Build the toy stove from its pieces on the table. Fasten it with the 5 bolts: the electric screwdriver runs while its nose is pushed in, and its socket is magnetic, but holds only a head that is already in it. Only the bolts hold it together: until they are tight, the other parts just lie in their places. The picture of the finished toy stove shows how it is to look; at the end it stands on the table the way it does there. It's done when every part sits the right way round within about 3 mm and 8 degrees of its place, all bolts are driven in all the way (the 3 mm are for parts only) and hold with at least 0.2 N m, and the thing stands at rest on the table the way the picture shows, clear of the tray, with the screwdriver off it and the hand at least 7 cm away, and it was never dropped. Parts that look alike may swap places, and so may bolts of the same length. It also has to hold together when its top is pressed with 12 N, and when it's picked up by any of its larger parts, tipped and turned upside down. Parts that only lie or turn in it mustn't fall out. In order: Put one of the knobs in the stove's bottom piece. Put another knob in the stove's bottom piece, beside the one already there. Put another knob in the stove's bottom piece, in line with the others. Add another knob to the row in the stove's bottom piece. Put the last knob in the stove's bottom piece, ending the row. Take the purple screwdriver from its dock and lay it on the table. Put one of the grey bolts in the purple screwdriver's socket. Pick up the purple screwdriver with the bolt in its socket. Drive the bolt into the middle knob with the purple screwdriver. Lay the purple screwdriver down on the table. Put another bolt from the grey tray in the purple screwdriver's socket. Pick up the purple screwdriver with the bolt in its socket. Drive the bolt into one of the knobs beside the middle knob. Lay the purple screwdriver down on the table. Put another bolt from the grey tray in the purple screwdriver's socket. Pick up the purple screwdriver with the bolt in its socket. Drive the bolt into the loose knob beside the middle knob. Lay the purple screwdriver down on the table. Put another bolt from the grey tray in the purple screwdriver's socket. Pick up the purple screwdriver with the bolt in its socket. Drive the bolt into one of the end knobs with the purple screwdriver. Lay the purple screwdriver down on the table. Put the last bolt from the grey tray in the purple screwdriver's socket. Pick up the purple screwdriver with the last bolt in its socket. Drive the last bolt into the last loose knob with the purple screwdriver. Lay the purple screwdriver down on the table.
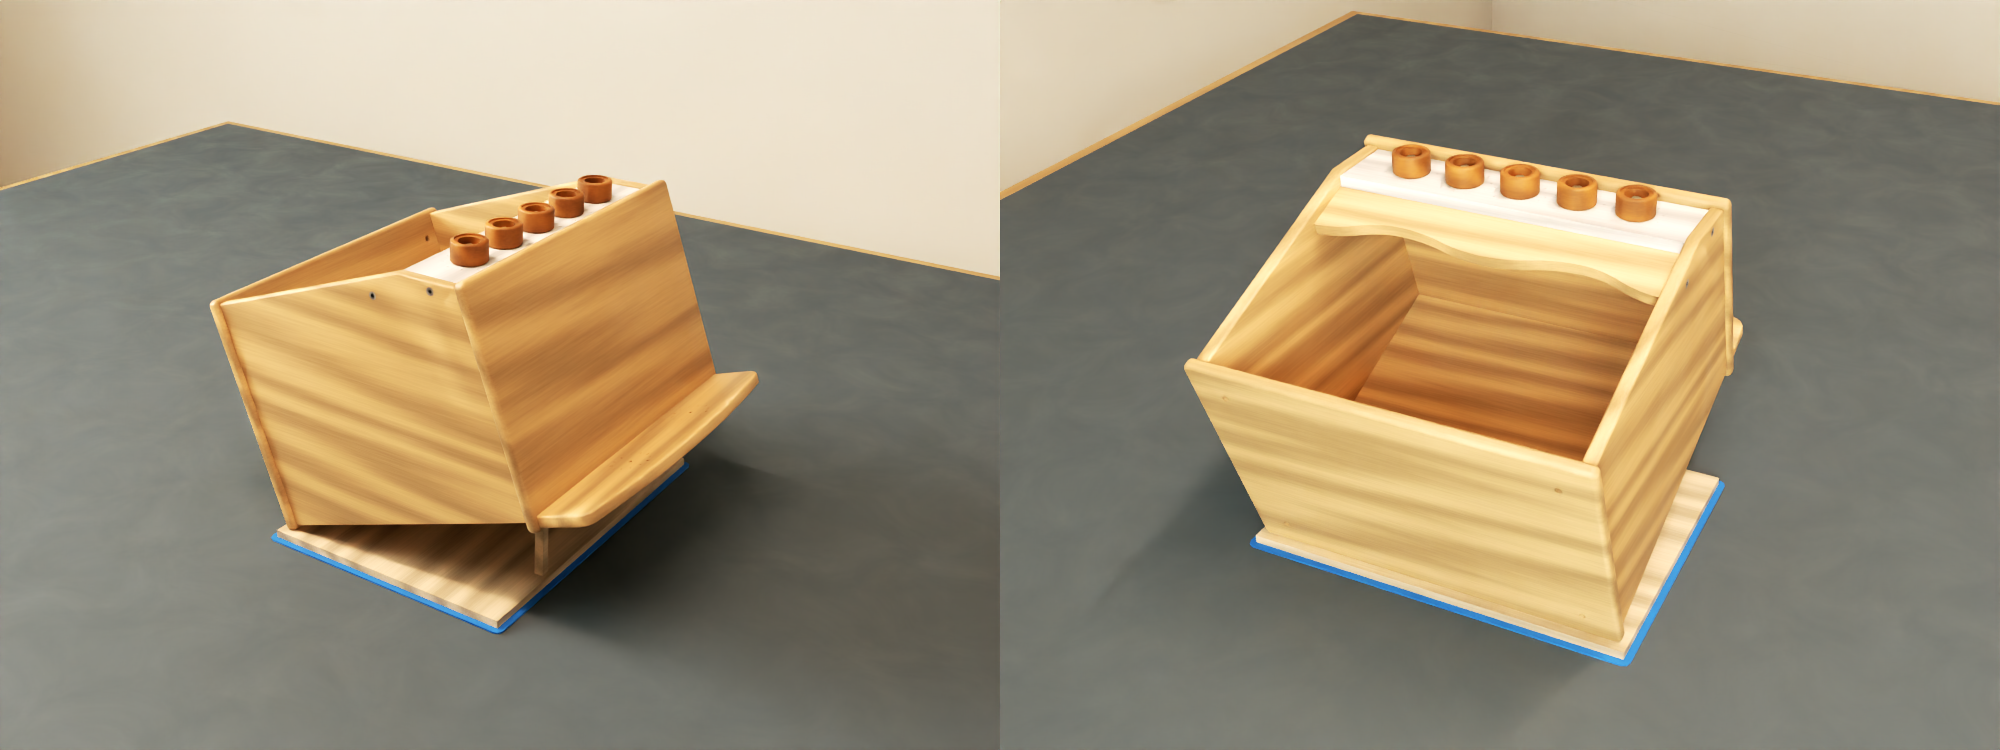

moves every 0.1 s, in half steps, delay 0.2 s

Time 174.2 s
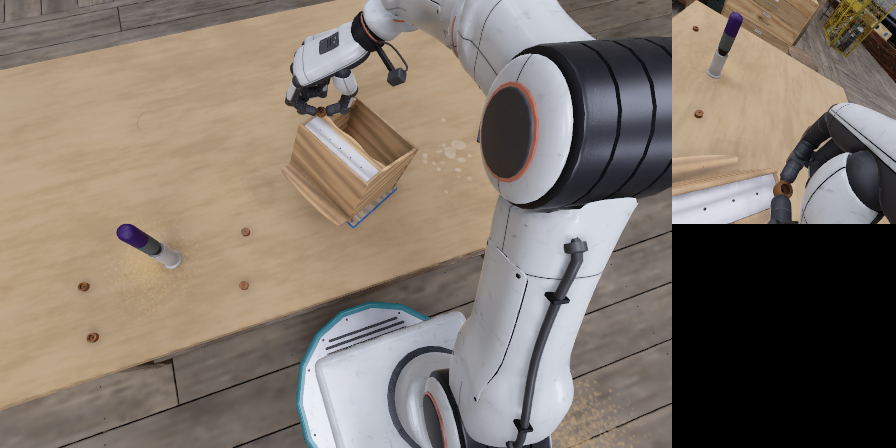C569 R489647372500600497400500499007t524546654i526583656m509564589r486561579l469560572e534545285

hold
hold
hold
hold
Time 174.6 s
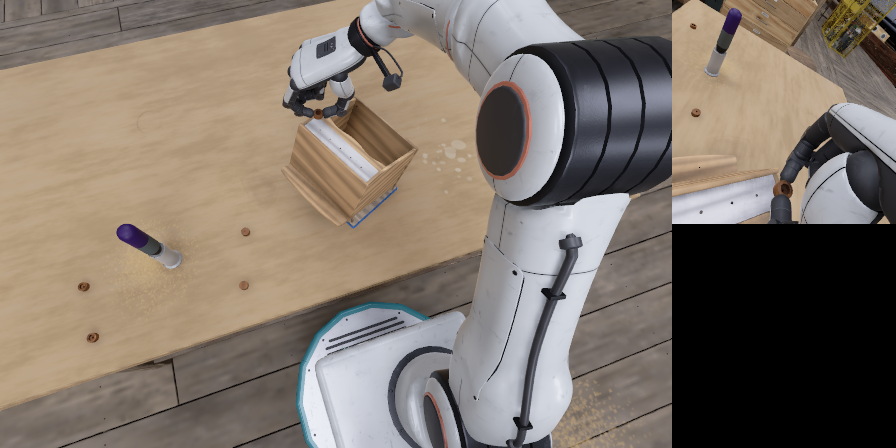C569 R488649372499600498400499499007t524546654i526583656m509564589r486561579l469560572e534545285

Rt501505498
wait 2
R506508487500502500500
R509520475
R509526475500502500500
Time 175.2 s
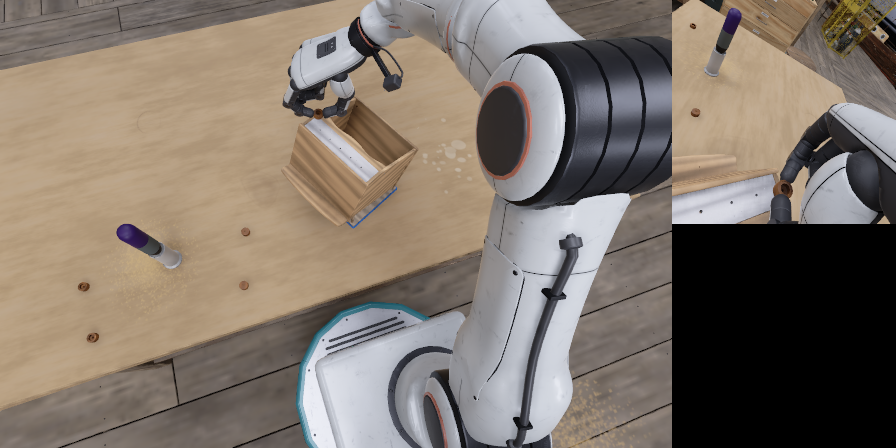C569 R488649372499600498400499499007t524546654i526583656m509564589r486561579l469560572e534545285

R506524487
R502520497
R501514498500502500500
R501508498
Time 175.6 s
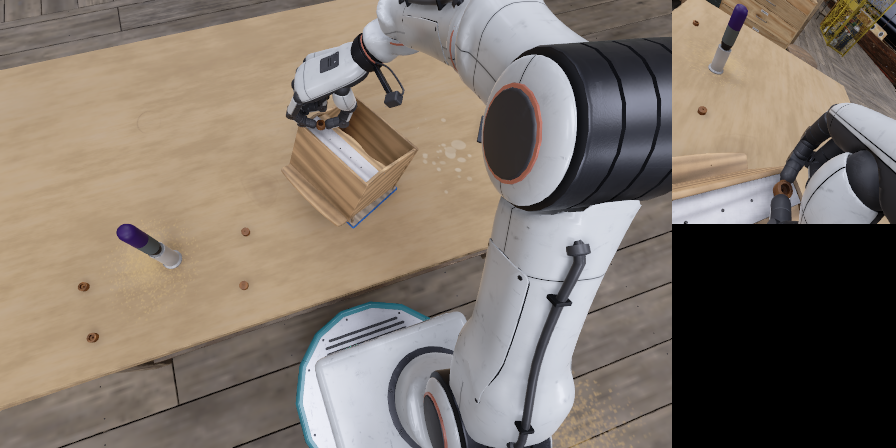C569 R489653368499600498400499500007t524546654i526583656m509564589r486561579l469560572e534544284

R501502498500500500500
hold
hold
hold
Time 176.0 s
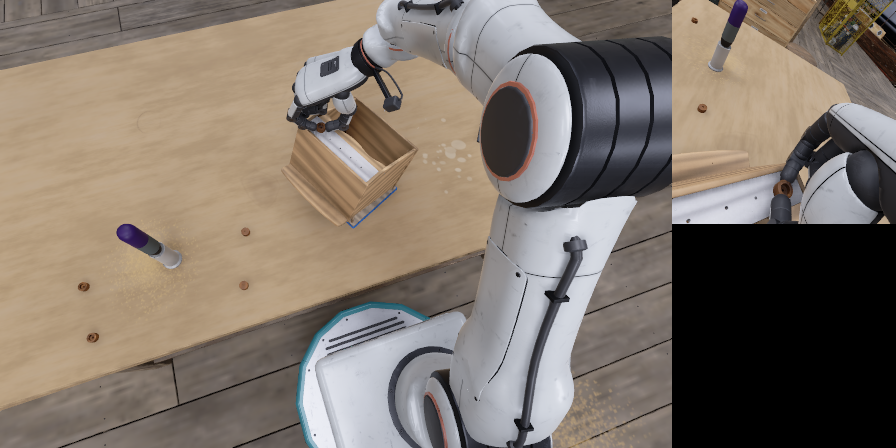C569 R489656368499600498400499501006t524546654i526583656m509564589r486561579l469560572e534545285

Rt500504499i500496499
Rt500502500i500498500
Rt500499500i500501500
hold
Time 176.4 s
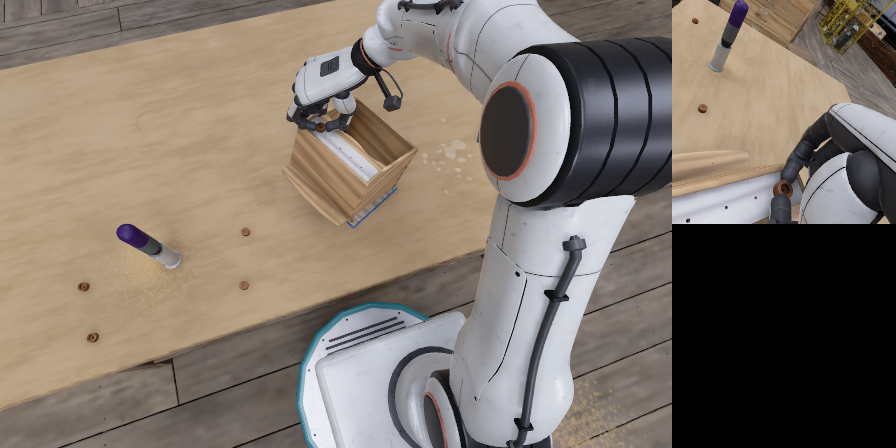C569 R489656368499600498400499501007t525546654i526583656m509564589r486561579l469560572e534545285

Rt500498500i500502500
Rt500497500i500503500
hold
Rt500497500i499503500
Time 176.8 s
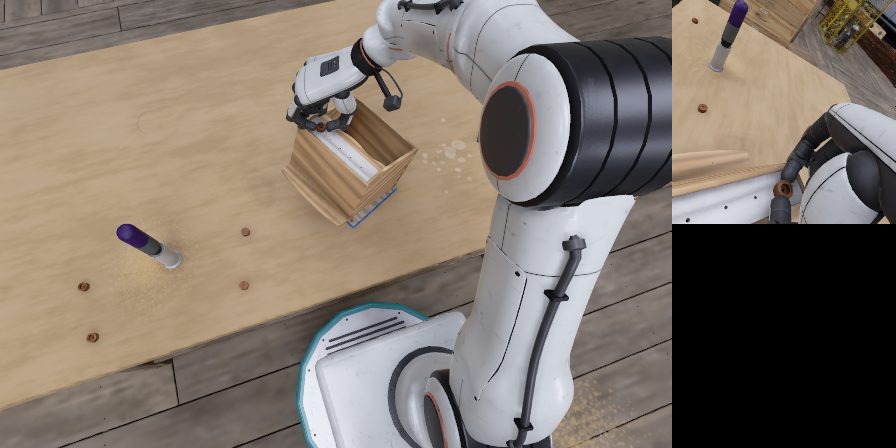C569 R489656369499600498400499501009t524544654i526584656m509564589r486561579l469560572e534545285

Ri499503501
Rt500498501
Ri500503502
hold
Ri500503502
hold
Rt500499501
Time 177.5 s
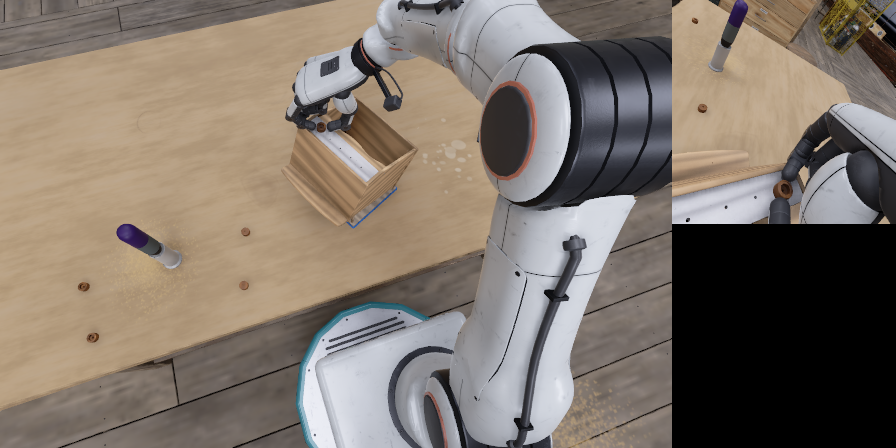C569 R490656369499600498400499501012t525541654i526586656m509564589r486561579l469560572e534545285

hold
Ri499503502
hold
Ri499504501
hold
hold
hold
hold
Ri500503502
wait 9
Rt500499500i500502501
hold
Rt500499500
Rt499500500
Rt500501500
hold
hold
hold
hold
hold
hold
Rt500499500
hold
hold
Ri499502502
hold
hold
Rt500501500
Rt500502500
hold
hold
Ri500503501
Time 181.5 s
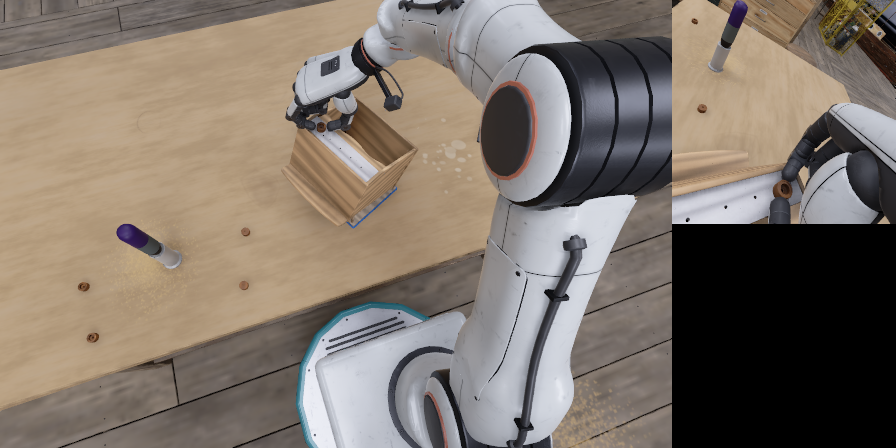C569 R490656369499600498400499501011t525543654i525587656m509564589r486561579l469560572e534545285

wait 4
R499500494
R499488494
R498472496i500502501
R499446497
R501430498m500498507r500499502l500499502
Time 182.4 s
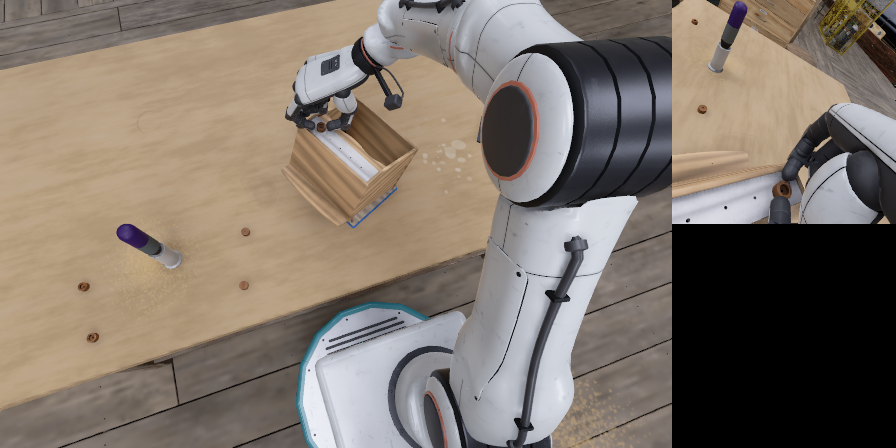C569 R489654368499600498400499501012t525543654i525589657m509564589r486561579l469560572e534544284

R501448498i500500499m500497510r500497509l501497508
Rt500500501m500498511r500498506l501498505
Rm500500508l501498508
Rm500501506r500497505l501499506
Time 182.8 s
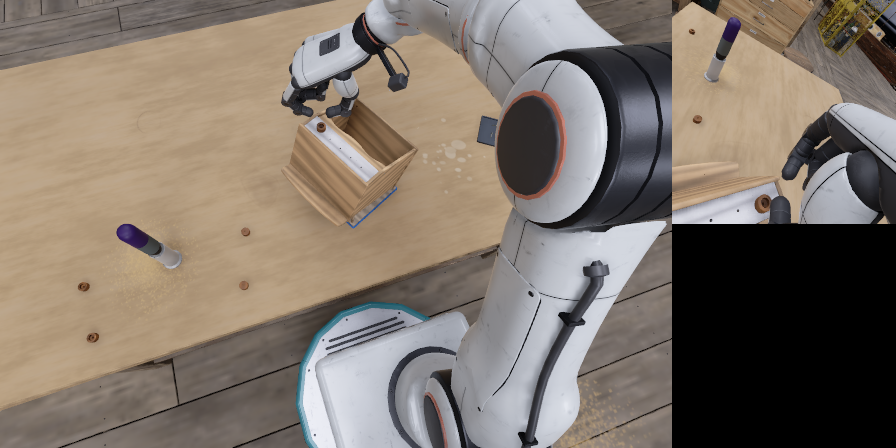C569 R489643368499600499400499501011t525543654i525589656m509561597r486559585l469557577e535541280

hold
Rr500498504
Rr500501502l500500501 B500506500
Rr500501502 B500517500
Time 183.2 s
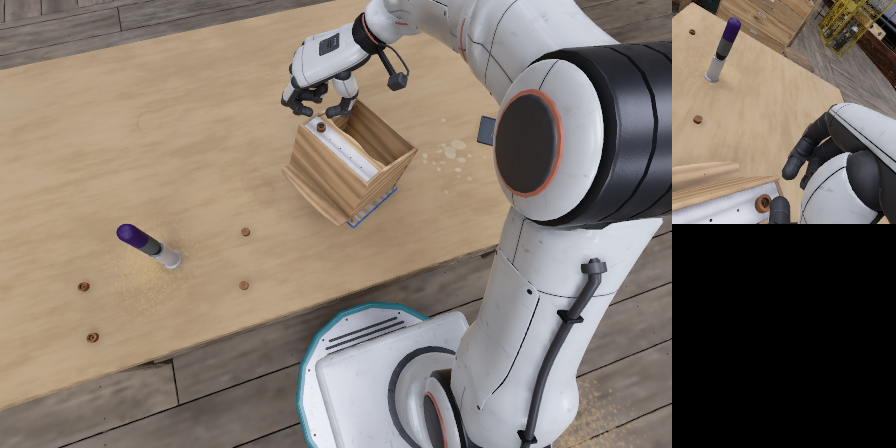C569 R489644368499600498400499501011t525543655i525589656m509562605r486556591l470556584e535541280

Rm500500501r500501502 B500530500
B500542500
B500552500
B500558501
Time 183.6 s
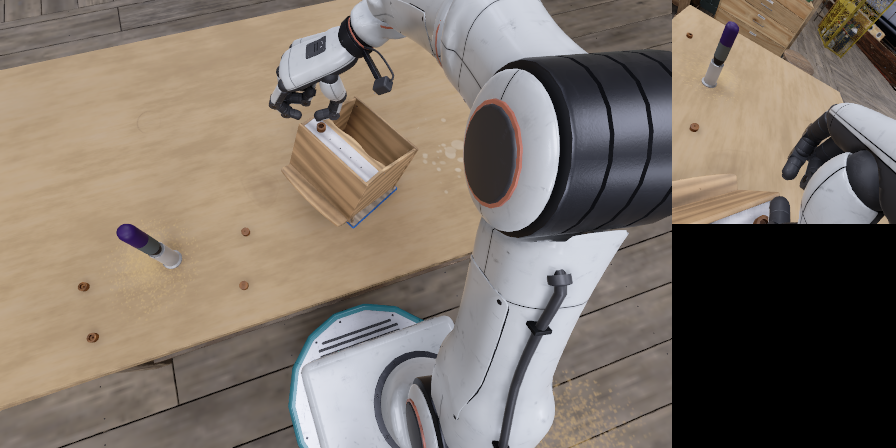C569 R481644366498600498400498501011t525543655i525589656m509562605r486557593l470556585e528541278

B499562501
B499562500
B500561500
B500556500
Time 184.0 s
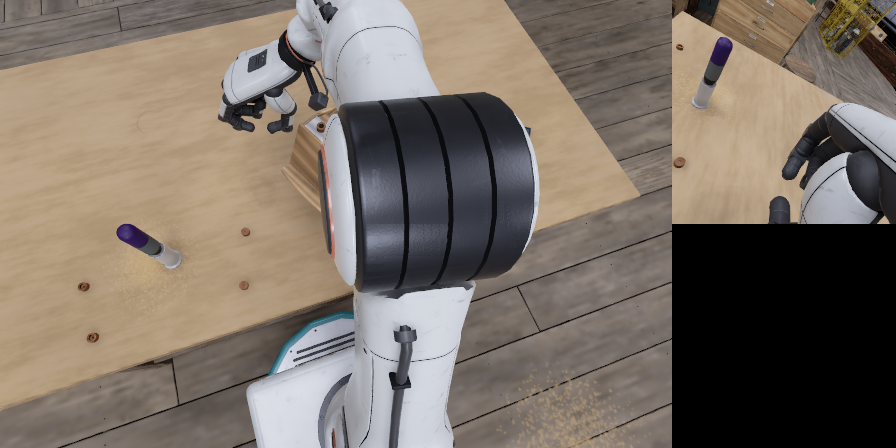C569 R456644357499600498400499501011t525543655i525589656m509562606r486557593l470556585e505541270

B500548500
B500538501
B500526501
B500512500
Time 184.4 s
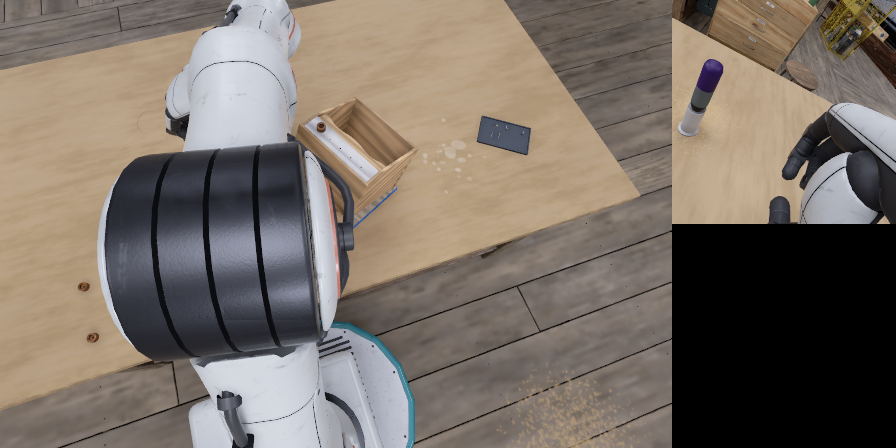C569 R434644350499600498400499501011t525543655i525589656m509562606r486557593l470556585e482541262

hold
hold
R501498498
hold
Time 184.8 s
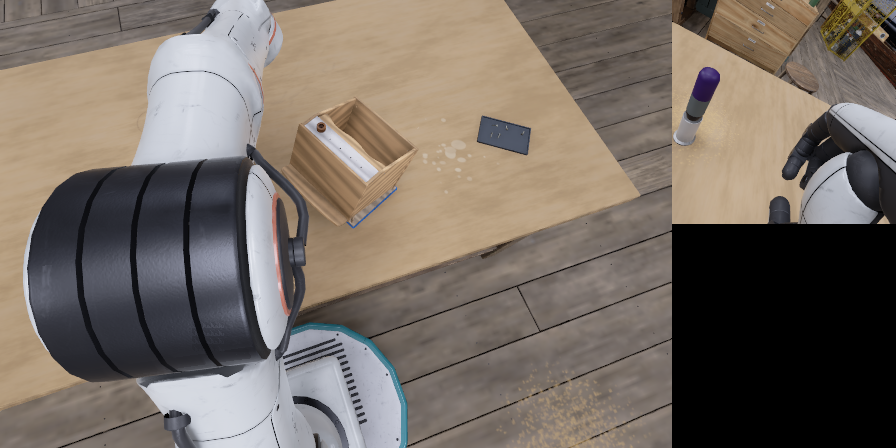C569 R430644348499600498400499501011t525543655i525589656m509562606r486557593l470556585e475541260

hold
hold
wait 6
R502496494502498501500t500499500i499502501
R504490486503492502500
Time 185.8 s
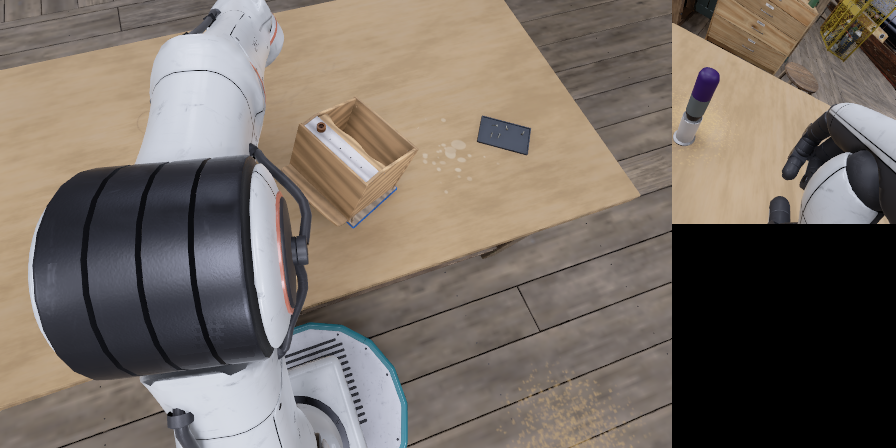C569 R430644349499600498400499501011t525543655i525589656m509562606r486557593l470556585e475541260

R507490478508482503500
R510500466512470503500t500499500i500501500
R511512457516460505500
R513522449518452505500
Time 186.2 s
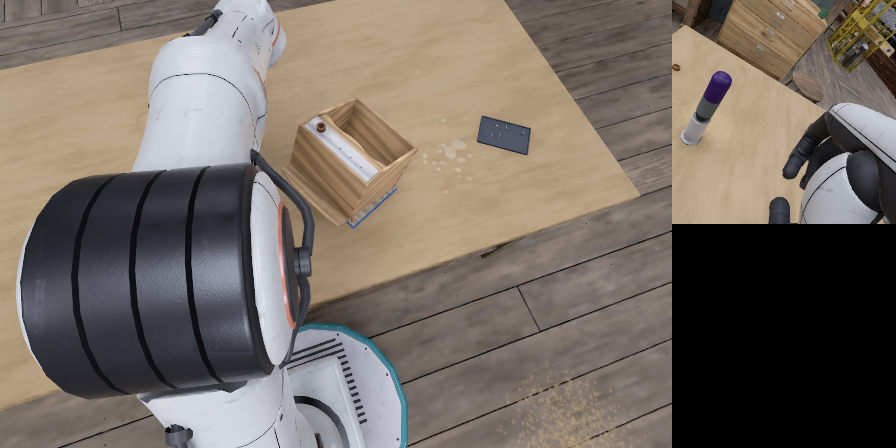C569 R431643345498600503400498491013t525542655i524591657m509562606r486557593l470556585e476540259

R515528446520446506500
R516536444522444507500
R517542447519446507500
R515544450516452505500
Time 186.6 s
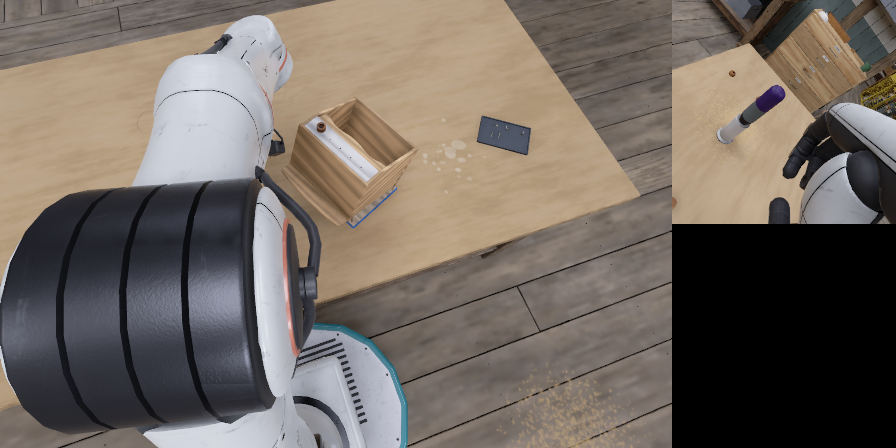C569 R433648335490598516411498455013t525542655i525592657m509562606r486557593l470556585e477538256

R512542458514462504500
R509540468510474504500
R506532480504486500500
R504516490501494498500
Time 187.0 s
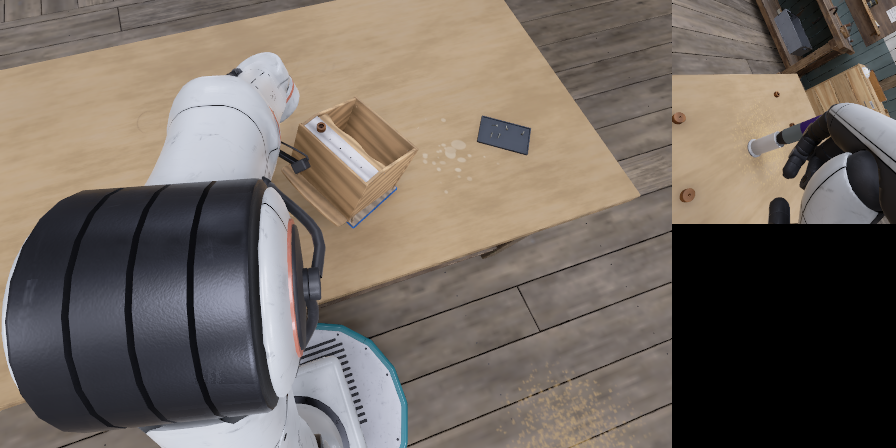C569 R436656327480595523428502430013t525542655i525592657m509562606r486557593l470556585e477538256

R502502497
hold
hold
hold
R501502498
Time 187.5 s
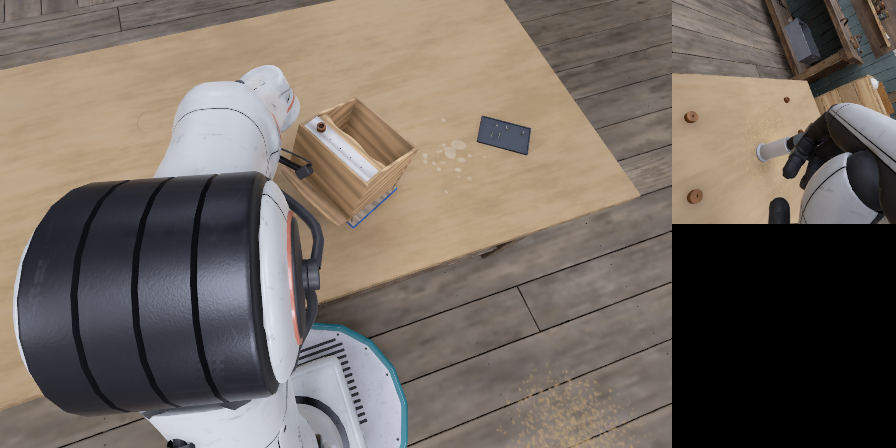C569 R437661325478595524433503425013t525542655i525592657m509562606r486557593l470556585e477539257

R501510498e500512500
R501522498e500524500
R501534498e500538500
R501546498e500548500
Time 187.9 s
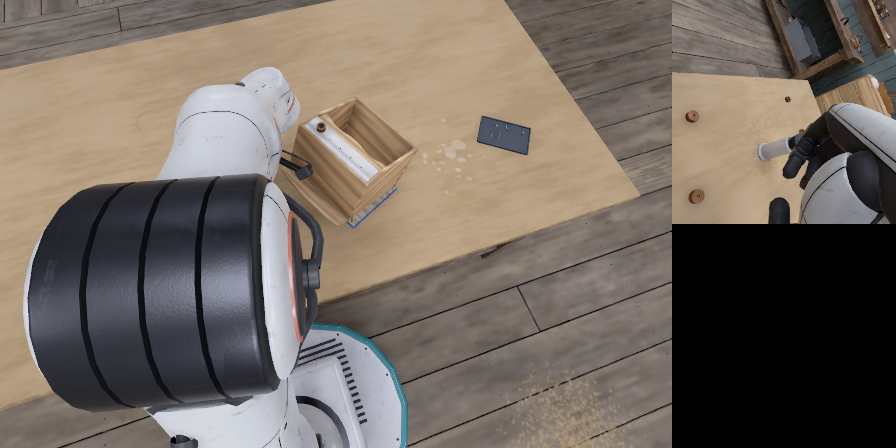C569 R437663325478595523433503425013t525542655i525592657m509562606r486557593l470556585e477540257

R501556498e501558498
R501562498e501566498
R501562498e502572494
R501562498e502578489
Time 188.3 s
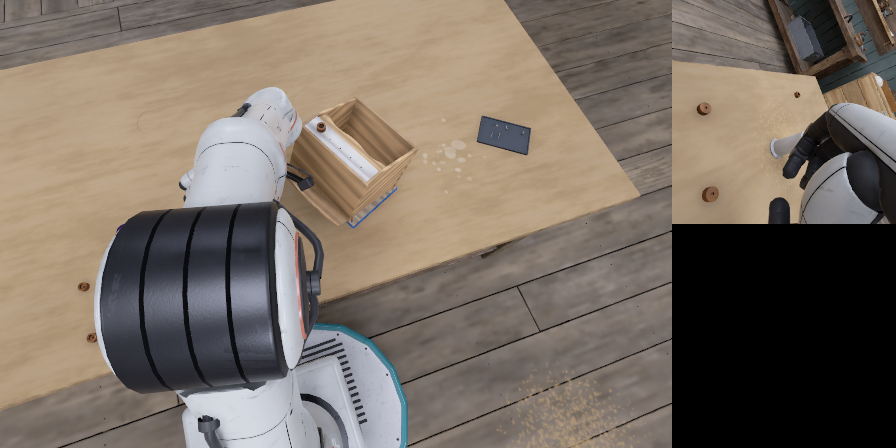C569 R437674325478595523433503426013t525542655i525592657m509562606r486557593l470556585e477549258

R501560498e501580484
R499554497e501580479
R499546497e502576478
R501532498e502566475
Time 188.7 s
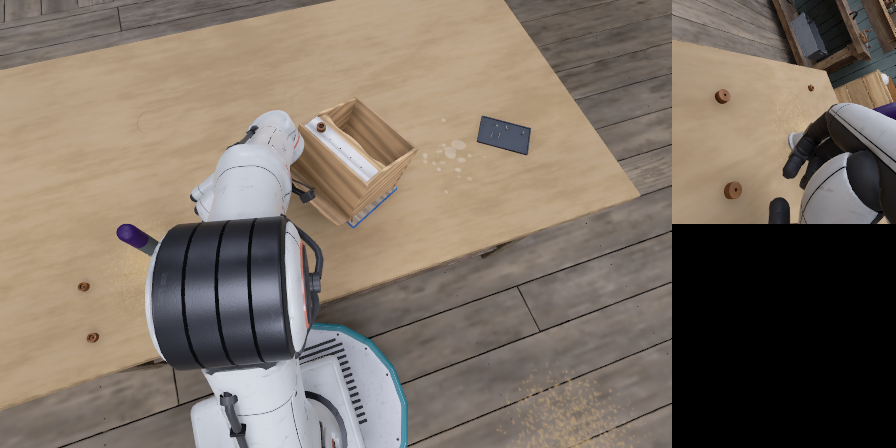C569 R437688325478595523433503426013t525542655i525592657m509562606r486557593l470556585e477561260

R501518498e503552476
Re501534479
hold
R501498498
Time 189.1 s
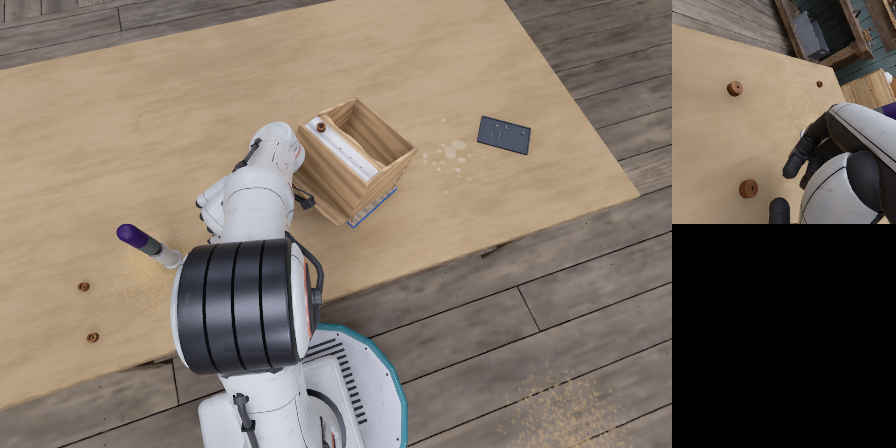C569 R436694324478595524433503426013t525542655i525592657m509562606r486557593l470556585e477570259

hold
hold
hold
hold
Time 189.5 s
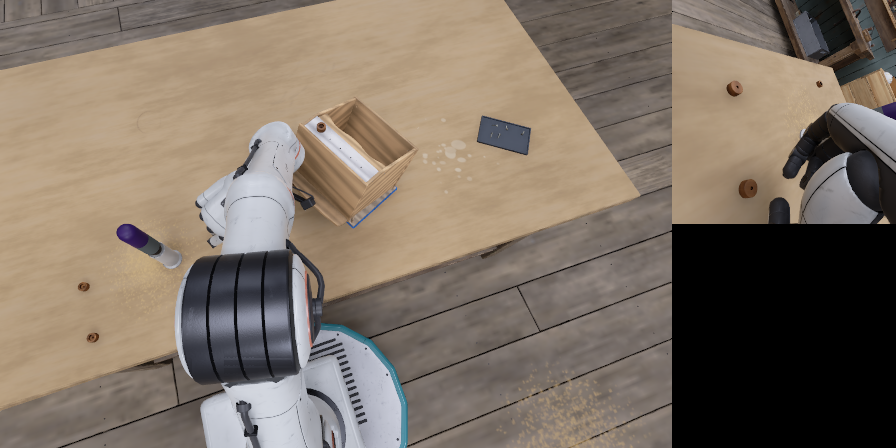C569 R436694324478595524433503426013t525542655i525592657m509562606r486557593l470556585e477572257

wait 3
R501500498501500503500
R505504496508500510500
R510508495515500517500
R514510492523500524500
R516512493527500529500
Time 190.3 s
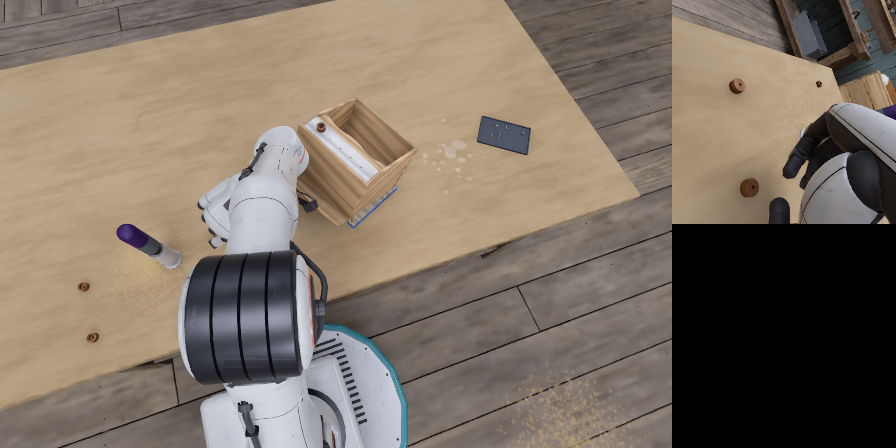C569 R437695324474593527433503426013t525542655i525592657m509562606r486557593l470556585e478572257

R517516492529500533500
R516516493527500531500
R513514494525500525500
R508514495519500519500
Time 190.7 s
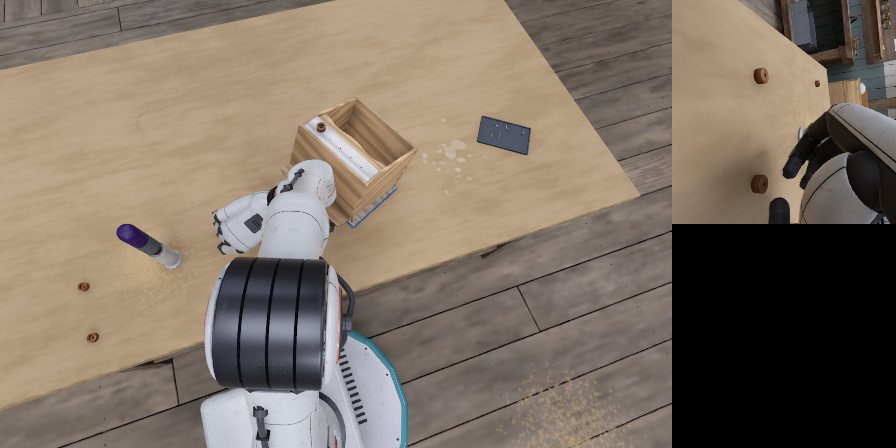C569 R440698323455578544433502426013t525542655i525592657m509562606r486557593l470556585e483571256

R505518496510500511500
R502524497504498505500
R501522498
R500514500t500504500i500496500
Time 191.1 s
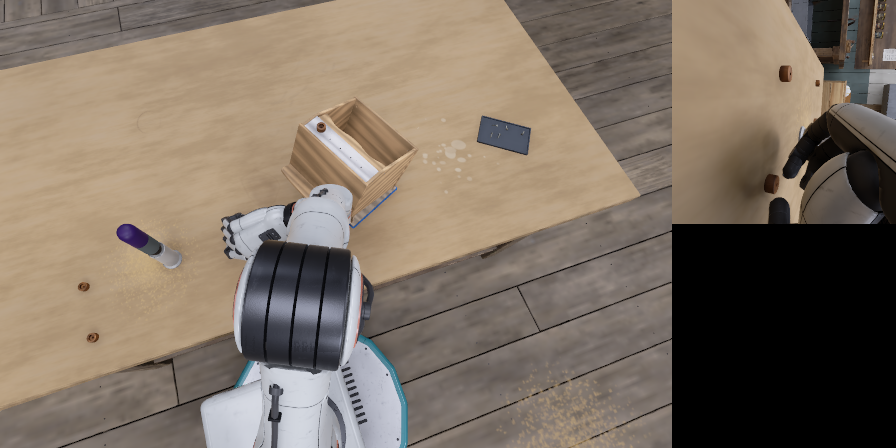C569 R442701323446566552432502426013t525542655i525592657m509562606r486557593l470556585e487574260

R500506500t500506500i501494500
Rt501504500
Rt501503500i501494499
Ri501494499
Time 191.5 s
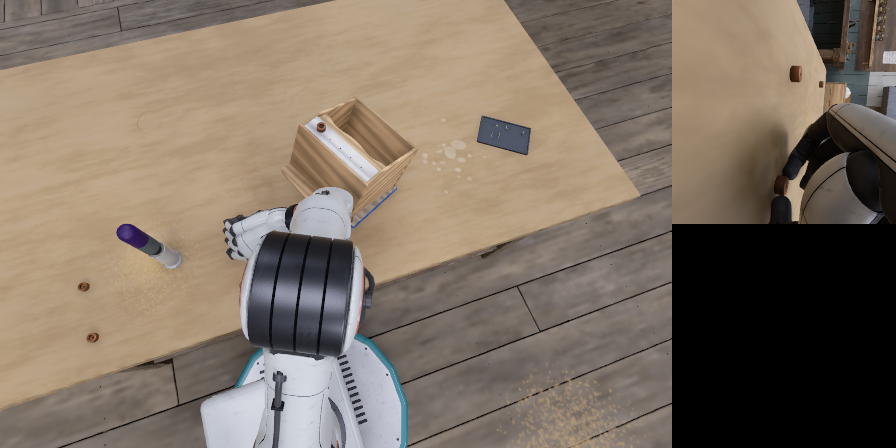C569 R441704323445565552433502426008t524546655i525589657m509562606r486557593l470556585e488576262

Ri501494499
Rt500498500i500498499
Rt501501499i501496498m500500498r500501498l500500498
Rt501503498i501495497m500499495r500500496l501500496
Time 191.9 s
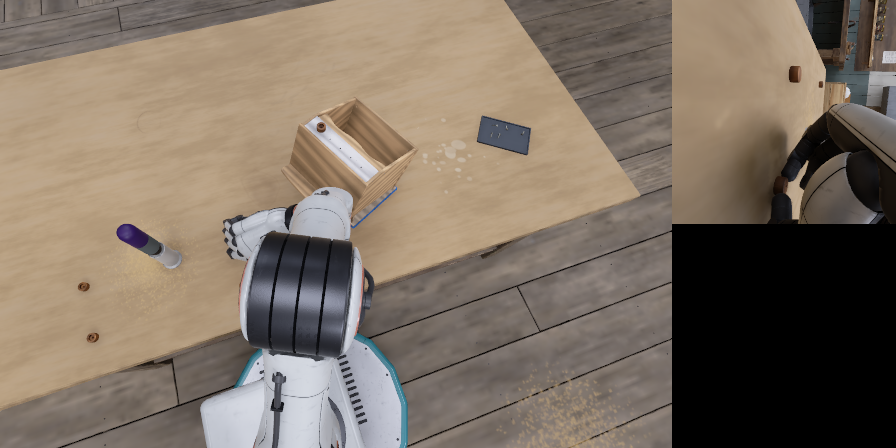C569 R441704323445565552433502426006t524547655i525587657m509562606r486557593l470556585e488576262

Rr500500496l501501496
Rt501504499i501495499m500500495r500500496l501501496
Rm500500495r500500496l501501496
R499502497498500496500t501503499r500501496
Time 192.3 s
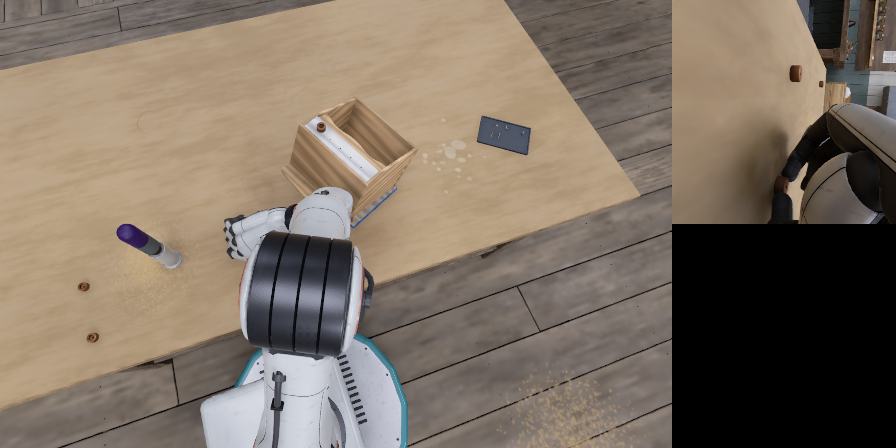C569 R441704323445566552433502426005t524547653i525586656m509561601r486557589l470556581e488576262

R500496500490500489500t501503499i501496499m500500496r500501496l500501497
R498492499482500479500t501502499m500500496r500501496l500501497
R497488501475500472500i500498499m500501497r500501497
R497486501471500467500m500502498r499502499
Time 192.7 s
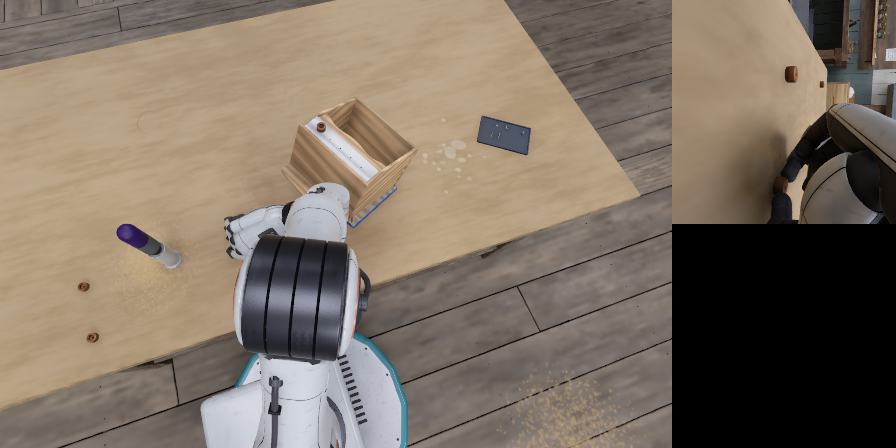C569 R441704323449571548433502426005t524547654i526585656m509561595r486558584l470558576e487575261

R498488503467500465500t500502500m500501500l500500501
R496490502465500462500m500500501r500501501
R496494502463500460500m500500502r500500502
R496496502461500461500m500500502l501499501
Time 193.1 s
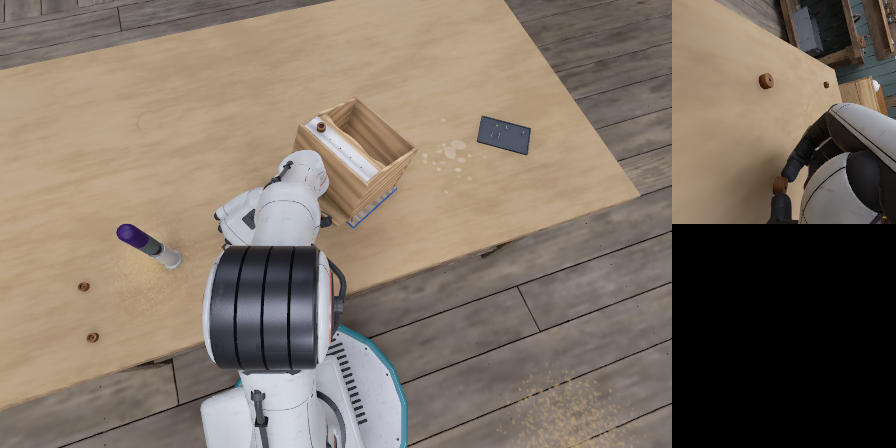C569 R441701323469590530434502425006t525547654i525585656m509563593r486559583l469558575e481573259

R498500503459500460500m500500502l501499501
R498504503459500460500r500500501
R497506501463500460500t500502499m500500501l500500501
R497510501467500458500
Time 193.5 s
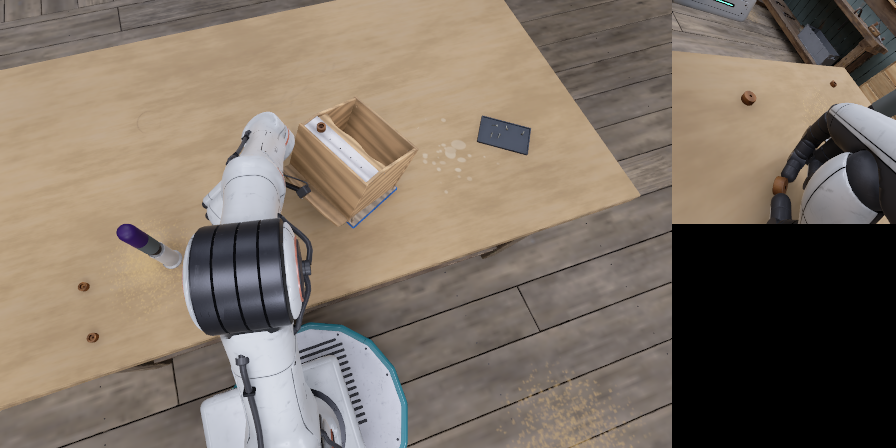C569 R441701324498600502434500425006t525547655i525585656m509562595r486559585l470557577e474579267

R498510499471500460500m500500501
R497510501472500466500i500499500
R498512499476500471500
R498512499481500478500
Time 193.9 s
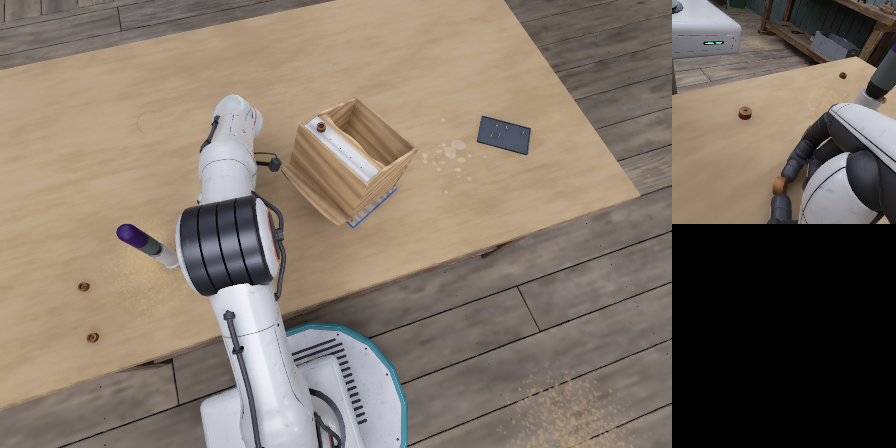C569 R440703324528593478435502424006t525547654i525585656m509562596r486559585l469557577e465592278

R501508498489500488500t500501500i500499500
Rt500499500i500500499
Rt500498500i500501500
Rt500497500i500502500
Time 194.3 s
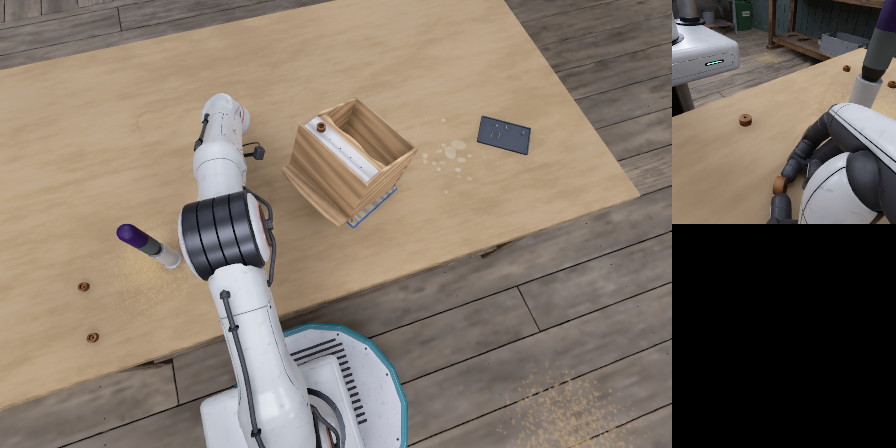C569 R440704324540585467435502424006t525547654i525586657m509562596r486559585l469557577e460603285

Rt500496500i500503500
Rt499495500i499505500
Rt499495501i499505501
Ri499505501
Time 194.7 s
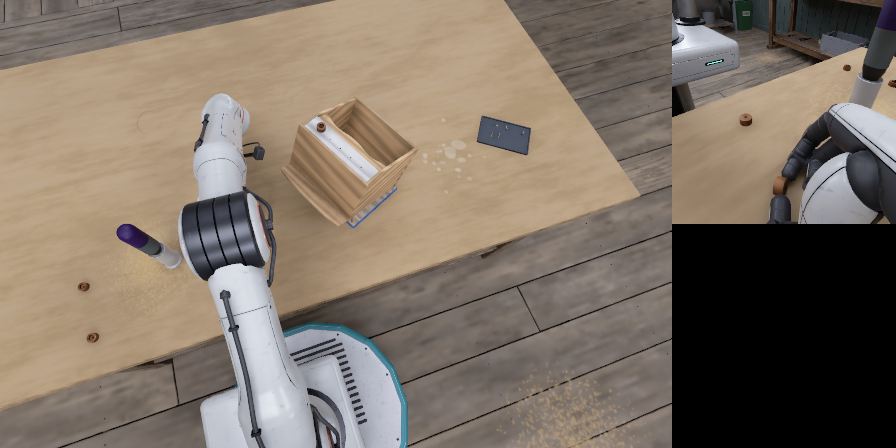C569 R440705324540585467435502424009t525544654i525587656m509562596r486559585l469557577e460604285

Rt499497501
hold
Rt500498501
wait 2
Ri500501501
Ri499501502
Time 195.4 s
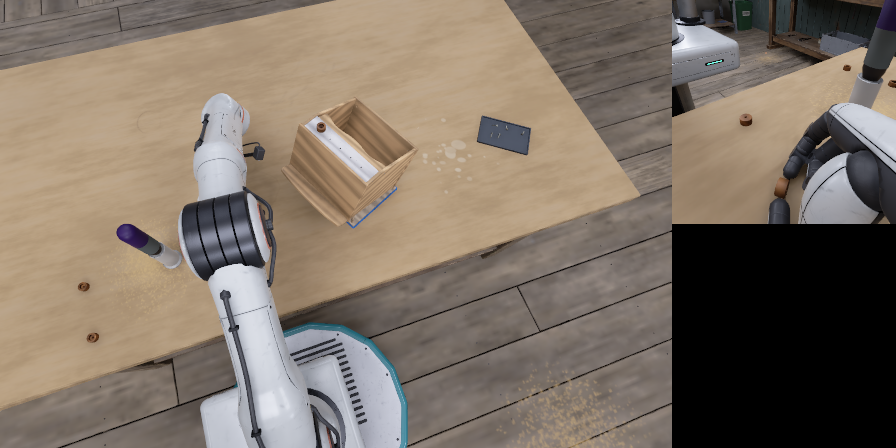C569 R440704324540585467435502424016t525540654i524591656m509562596r486559585l469557577e460604285

Rt499499501
Rt499500501
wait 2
R502500497506500509500i500501501
R503498495517500518500t500501500
R506496494523500527500
R506496494526500533500t499501500i499500501
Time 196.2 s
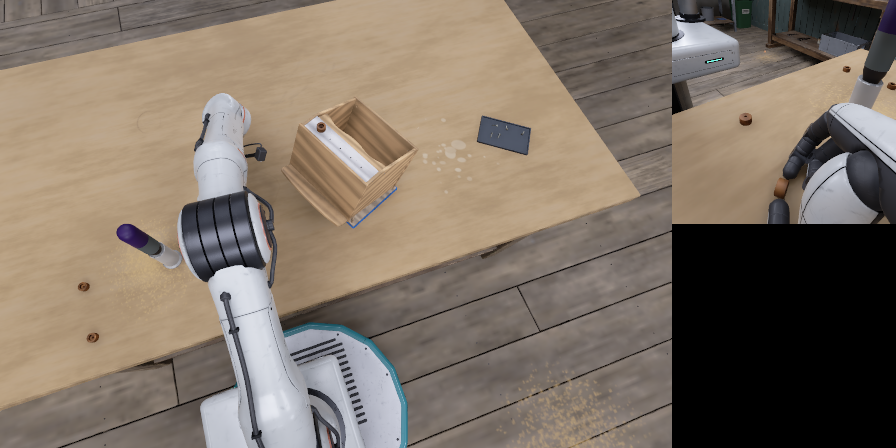C569 R440704324537588470435502424015t525540655i525591657m509562596r486559585l469557577e461602284

R505494496529500537500t500501500
R507494497531502541500
R508494495534502543500i500500499m500500501r500500501l500500501
R507494493539500543500m500499504r500500503l500500502
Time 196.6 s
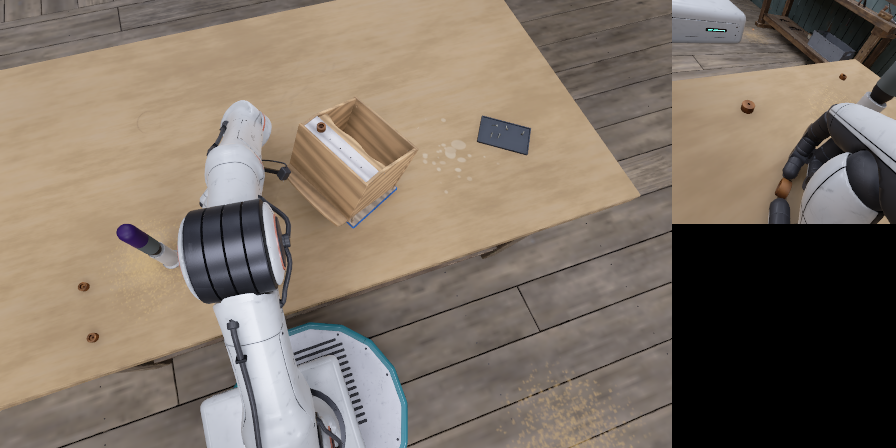C569 R441704323513599489434501424014t524541655i524591658m509562596r486559585l469557577e468589276

R507496493541500540500m500499505l501498503
R506498494542500538500m500500505r500500503l501498504
R506498494539500539500m500500504r500500503l501499504
R506500494537500540500m500500503r500500503
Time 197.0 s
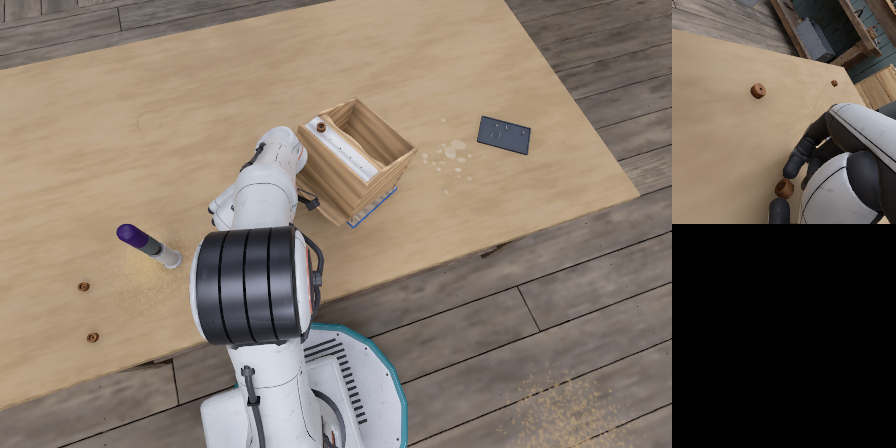C569 R442703323482597518434502425013t524542655i524591657m509561601r486559588l470556580e477577264

R508500495533500537500r500499502l500500502
R507502497531498534500m499500501r500499502
R505504496529498530500
R503504495525500525500t500501500i500498500m500501501r500499502
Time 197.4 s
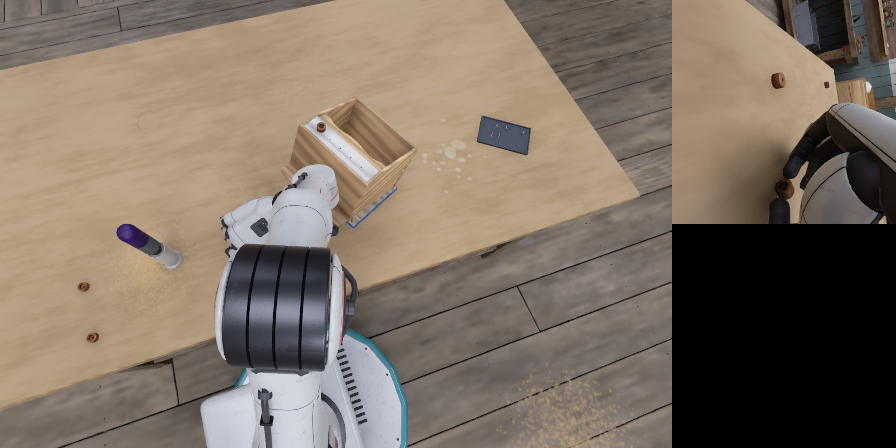C569 R443703322457580542432502426013t524542655i524591657m509561604r486558592l470555584e484573259

R501502498514500516500t500504500i500495500
Ri501495500
Rt501504500i501495500
Ri501495500
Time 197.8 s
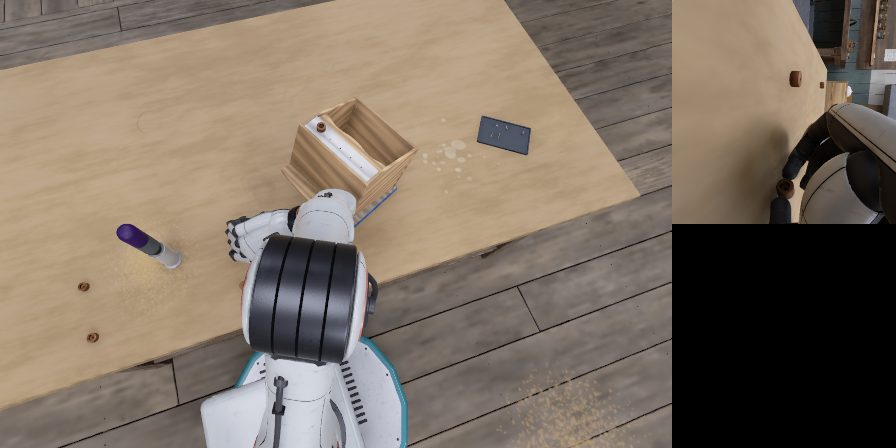C569 R443704322446566552432503427011t524543654i525590657m509562605r486557594l470555584e488575261

Rt500502500i500495500
Rt500498500i500499499
Rt500500499i500498498m500500498r500500498l501501499
Rm500500496r500500496l501501497
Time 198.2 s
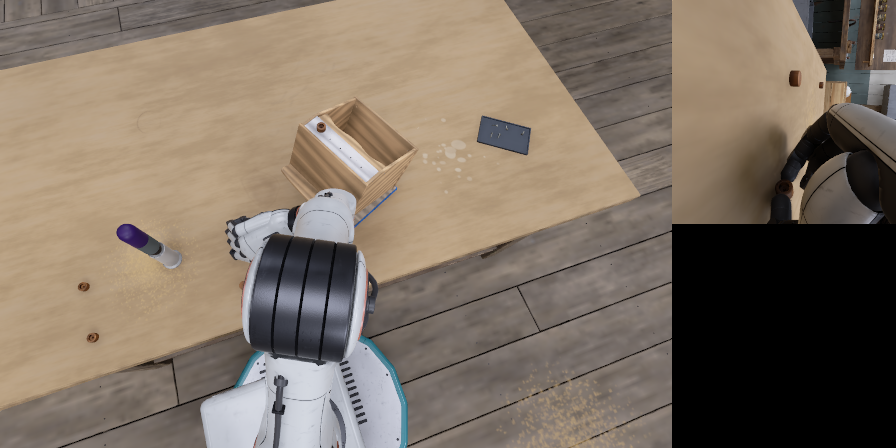C569 R443704322446566552432502427006t524546655i525586657m509562605r486557594l470555584e488575261

Rt501502499i501497499m500500495r500500496l501500496
Rm500500495r500500496l500500496
R499496497494500491500i500498500m500500496r500501497l500501497
R498492499483500482500r500501497
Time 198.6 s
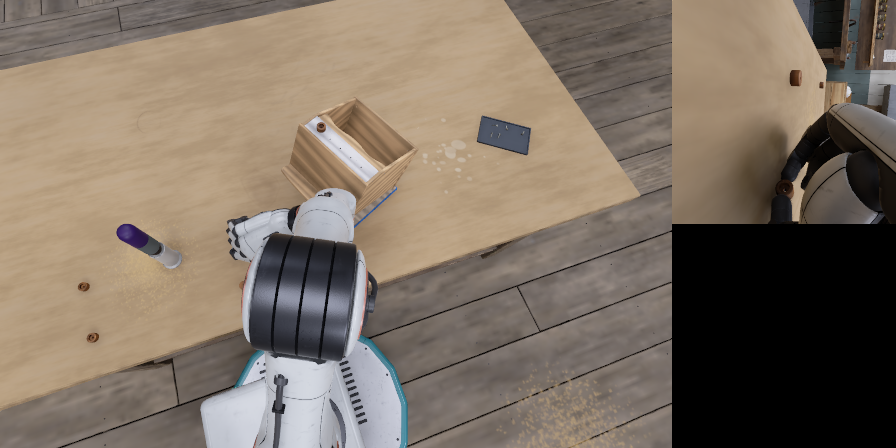C569 R443704322446566552432502426007t524546654i525585656m509562600r486557590l470556581e488575262

R497488501477498473500t500502500r499501498
R497488501473498469500
R496488502467500465500
R496490502464500463500t500503499i500498499
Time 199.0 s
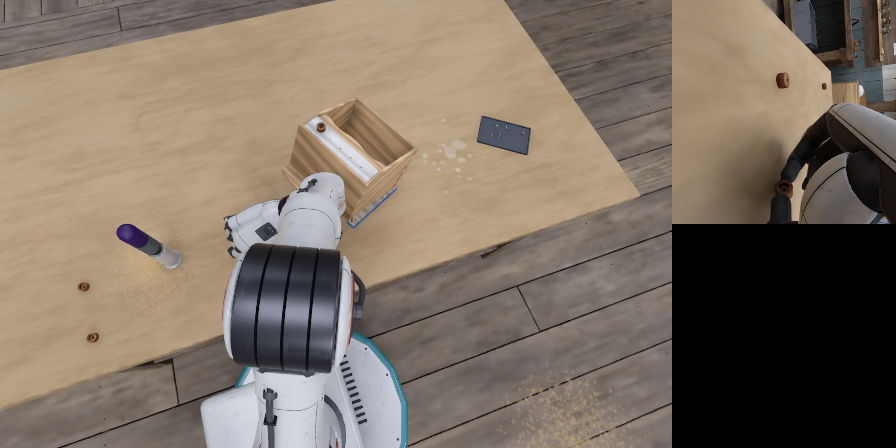C569 R443702322456579542433503426006t524546654i525585657m509562597r486558587l470557578e485573259

R496494502462500462500
R498498503461500461500
R498500503459500460500
R496502502459500460500
